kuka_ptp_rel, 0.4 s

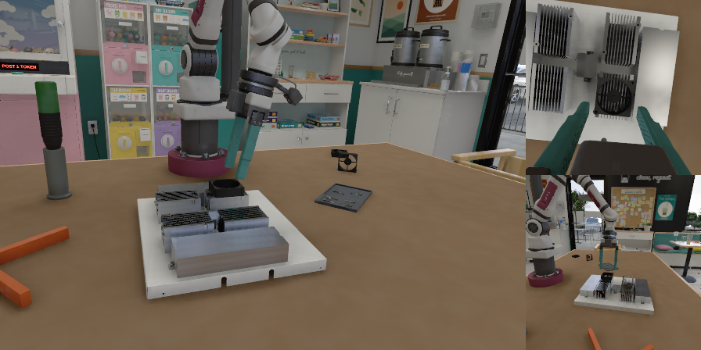R joints -3 26 116 -32 49 100, 350 -34 108, -2 -23 -97, -100 7 0, 60. Camera 949 -277 298, -85 43 -30, 43 90 5

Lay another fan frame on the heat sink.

PTP_REL {A1 -1.23, A2 1.69, A3 -9.32, A4 17.70, A5 11.90, A6 -27.49}
GRIP(71.2)
